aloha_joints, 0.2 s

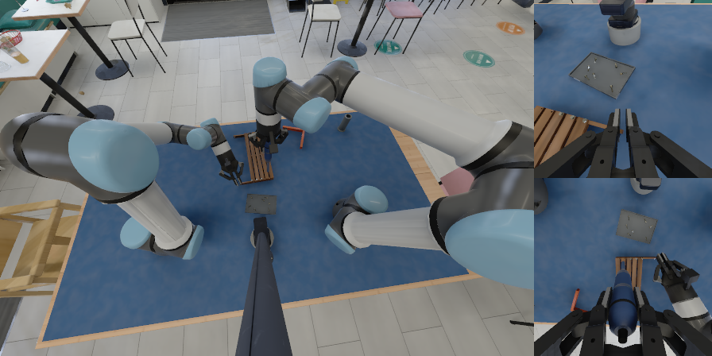R joints 40 -13 107 95 90 37, 280 -62 305, 0 0 -100, -5 100 0, 30. L joints 18 13 124 98 61 23, 275 87 64, -68 -29 -68, -30 95 -10, 8. Camera -99 -8 843, 43 -6 -90, -13 -99 0
[0.315, 0.231, 2.162, 1.708, 1.068, 0.398, 0.09, 0.693, -0.220, 1.874, 1.654, 1.568, 0.646, 0.35]

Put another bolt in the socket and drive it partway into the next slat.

[0.376, 0.073, 2.311, 1.867, 1.124, 0.500, 0.10, 0.695, -0.220, 1.871, 1.652, 1.571, 0.648, 0.00]
